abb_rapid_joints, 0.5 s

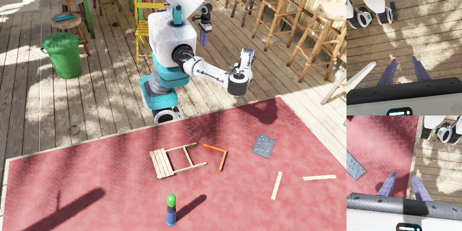R joints 108 66 -108 124 94 -85 56, 371 -280 169, 1 0 -100, 0 100 0, 50. L joints 63 64 -57 124 85 -104 57, 371 280 169, 0 0 -100, -1 100 0, 49. Torso joints 352. Base. Camera -360 -1289 1186, 22 66 -72, 95 -30 1
T_ROB_R: MoveAbsJ [107.7,66.3,-108.0,124.2,94.5,-84.6,56.5], vmax, fine, tool0;
T_ROB_R: g_MoveTo 50.2;
T_ROB_L: MoveAbsJ [63.4,63.7,-56.7,123.9,85.2,-103.8,56.7], vmax, fine, tool0;
T_ROB_L: g_MoveTo 49.2;
Set_torso [352.0];
Set_base [0.0,0.0,0.0];

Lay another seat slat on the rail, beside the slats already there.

T_ROB_R: MoveAbsJ [107.8,66.4,-108.0,124.5,94.5,-84.7,56.6], vmax, fine, tool0;
T_ROB_L: MoveAbsJ [63.4,63.9,-56.6,124.2,85.4,-103.8,56.9], vmax, fine, tool0;
Set_base [104.4,0.0,0.0];
